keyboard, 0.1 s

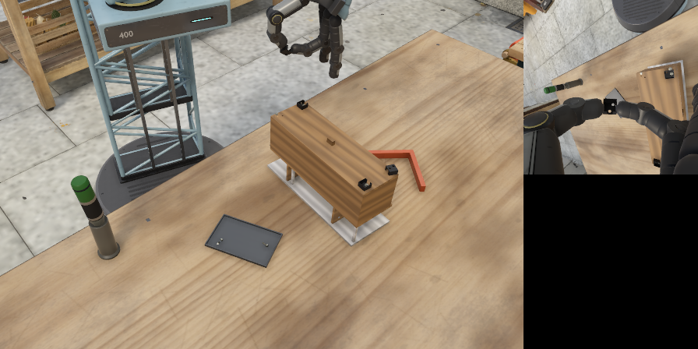R 52 535 909, -53 84 -11, 80 54 25, 16, tips 0 -21 158, 30 116 164, 0 18 160, -30 116 164. Base. Camera 1638, 0 71 71, 100 0 0

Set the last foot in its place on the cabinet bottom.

> a1 f4 s1 i2 q3 j1 x2
